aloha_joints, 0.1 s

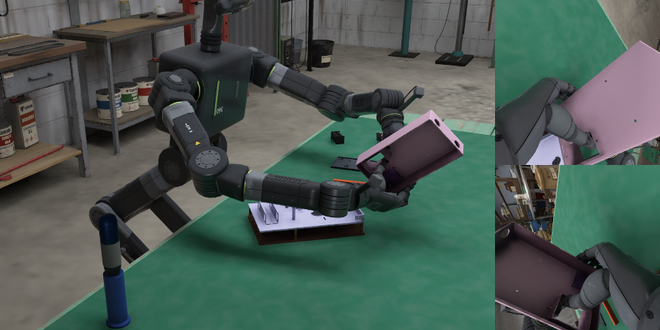R joints 71 36 -58 53 143 -56 55, 683 -157 152, -1 95 32, 65 25 -72, 75, tips 15 4 125, 21 96 127, 4 93 126, -13 92 122, -27 91 108. L joints 79 5 -54 62 65 -58 111, 680 -122 164, 6 -97 -24, -65 -21 73, 93, tips 15 7 125, 20 -100 126, 4 -101 125, -12 -101 122, -28 -99 105. Torso joints 187. Base. Camera 1040 -1515 719, -46 81 -37, 87 49 -1
[1.376, 0.096, -0.936, 1.081, 1.143, -1.007, 1.938, 0.97, 0.015, 0.007, 0.125, 0.020, -0.100, 0.126, 0.004, -0.101, 0.125, -0.012, -0.101, 0.122, -0.028, -0.099, 0.105, 1.238, 0.631, -1.005, 0.924, 2.490, -0.981, 0.957, 0.79, 0.015, 0.004, 0.125, 0.021, 0.096, 0.127, 0.004, 0.093, 0.126, -0.013, 0.092, 0.122, -0.027, 0.091, 0.108, 0.187, 0.000, 0.000, 0.000]

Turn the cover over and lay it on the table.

[1.376, 0.096, -0.935, 1.082, 1.143, -1.007, 1.938, 0.85, 0.015, 0.000, 0.125, 0.021, -0.093, 0.126, 0.004, -0.093, 0.125, -0.012, -0.094, 0.122, -0.028, -0.092, 0.108, 1.237, 0.631, -1.005, 0.924, 2.491, -0.981, 0.956, 0.63, 0.015, 0.052, 0.114, 0.020, 0.081, 0.129, 0.005, 0.078, 0.124, -0.012, 0.086, 0.122, -0.028, 0.091, 0.108, 0.188, 0.000, 0.000, 0.000]
